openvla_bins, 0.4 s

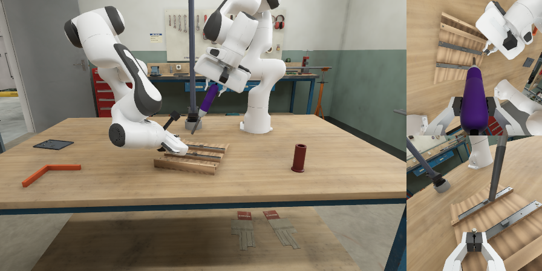R -110 11 944, 53 4 85, 72 51 -47, 2. L 38 -171 902, -43 85 31, -90 -39 -18, 33. Camera 1186, 0 -94 -33

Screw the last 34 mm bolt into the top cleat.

128 128 128 128 128 128 0 97 117 118 123 127 125 0
